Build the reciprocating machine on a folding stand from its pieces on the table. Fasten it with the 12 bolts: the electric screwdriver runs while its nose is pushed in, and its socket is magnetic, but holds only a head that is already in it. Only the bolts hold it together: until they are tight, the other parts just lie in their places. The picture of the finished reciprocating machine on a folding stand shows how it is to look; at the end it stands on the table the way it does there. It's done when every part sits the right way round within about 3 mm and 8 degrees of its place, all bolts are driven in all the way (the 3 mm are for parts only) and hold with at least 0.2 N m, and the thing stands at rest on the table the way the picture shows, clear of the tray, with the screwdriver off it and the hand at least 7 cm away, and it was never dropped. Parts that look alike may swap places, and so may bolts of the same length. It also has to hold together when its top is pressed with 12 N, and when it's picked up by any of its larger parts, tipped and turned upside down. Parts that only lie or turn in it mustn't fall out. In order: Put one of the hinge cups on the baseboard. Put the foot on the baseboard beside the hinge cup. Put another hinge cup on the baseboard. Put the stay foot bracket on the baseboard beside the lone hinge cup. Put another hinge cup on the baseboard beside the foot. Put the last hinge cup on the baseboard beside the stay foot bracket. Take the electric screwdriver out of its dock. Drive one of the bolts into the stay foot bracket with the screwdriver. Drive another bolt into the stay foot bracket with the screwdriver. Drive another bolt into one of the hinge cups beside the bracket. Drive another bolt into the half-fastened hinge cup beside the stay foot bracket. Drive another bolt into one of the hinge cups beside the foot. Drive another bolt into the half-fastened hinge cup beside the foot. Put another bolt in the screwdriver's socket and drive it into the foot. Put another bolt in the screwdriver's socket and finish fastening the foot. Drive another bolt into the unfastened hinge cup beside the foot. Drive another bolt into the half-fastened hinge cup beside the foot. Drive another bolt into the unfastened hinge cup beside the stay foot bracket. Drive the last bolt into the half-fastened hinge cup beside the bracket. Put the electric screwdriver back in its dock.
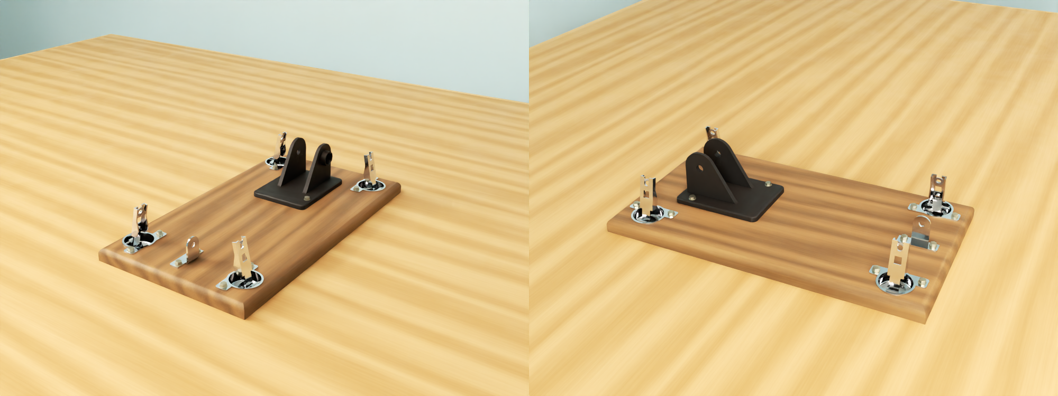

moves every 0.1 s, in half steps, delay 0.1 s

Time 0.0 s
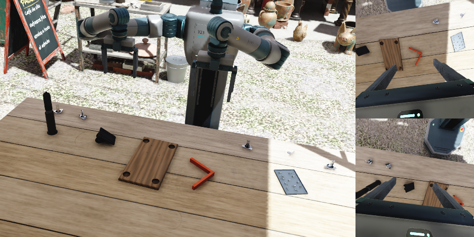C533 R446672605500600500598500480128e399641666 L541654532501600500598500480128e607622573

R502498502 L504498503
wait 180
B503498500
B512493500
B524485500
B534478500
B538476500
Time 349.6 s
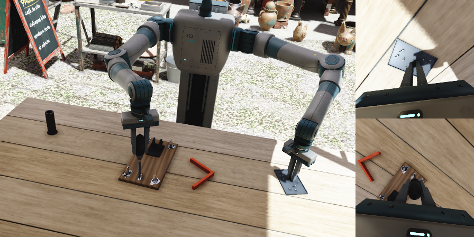C533 R477703505500600501404500472033e447647584 L640742520504600503436500577010e675636583

R501498504
hold
R499498506
R497498506
R495496503
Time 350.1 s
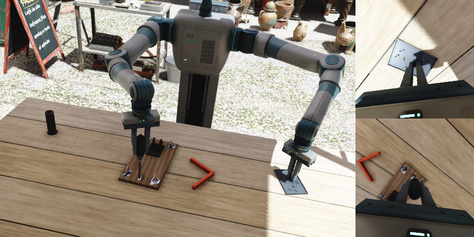C533 R477704505499600500404500472033e447647584 L640742520504600503436500577010e675636583

hold
R498496500
R500498500
R502498502
R501500504
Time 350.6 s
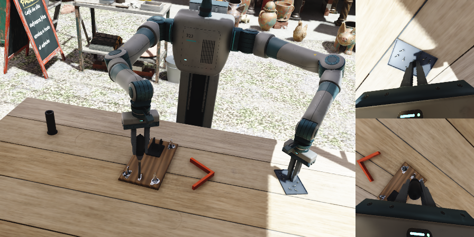C533 R477704505500600501404500472033e447647584 L640742520504600503436500577010e675636583

hold
hold
hold
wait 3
L500498502500500498496
R499498504
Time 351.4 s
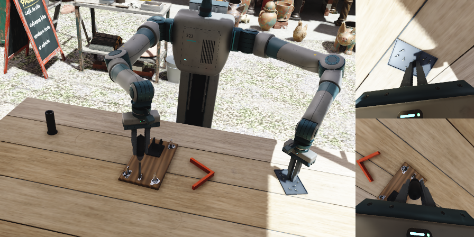C533 R477704505499600500404500472033e447647584 L640742520504600503436500577010e675636583

R499500504 L500498502500500500495
R499502504
R499502506500500498500
R497500506
R495498505
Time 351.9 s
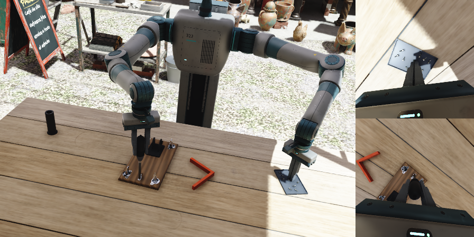C533 R477705505500600500404500472033e447648585 L640742519504600504436500577002e675636583

R495498503
R496498499
R500498500
R502498500
hold
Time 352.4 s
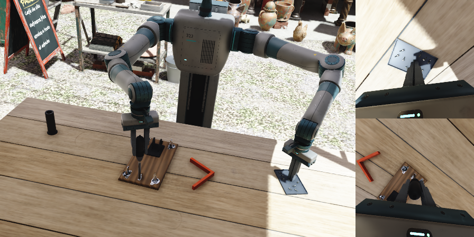C533 R477705505500600501404501472033e447648584 L640742520504600503436500577002e675636583

R499498504
hold
hold
hold
hold
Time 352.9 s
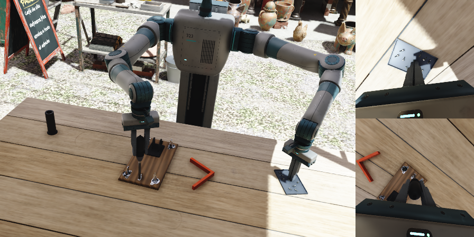C533 R477705505500600501404500472033e447648584 L640742520504600504436500577002e675636583

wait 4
R499500504
R499504504
R499508504
R498510502
hold
L498498502
hold
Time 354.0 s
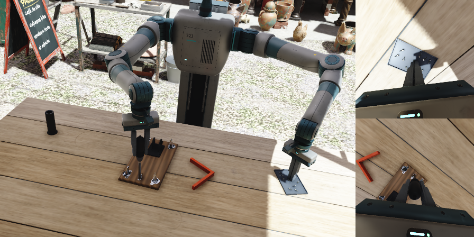C533 R477705505500600501404500472033e447648584 L640742520504600503436500577002e675636583

R499506504
hold
hold
R499504504
R499498504
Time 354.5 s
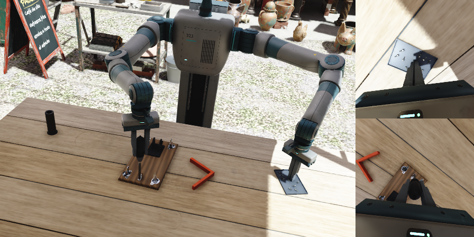C533 R477706505500600500404500472033e447648584 L640742520504600503436500577002e675636583

R500496502
hold
hold
hold
hold
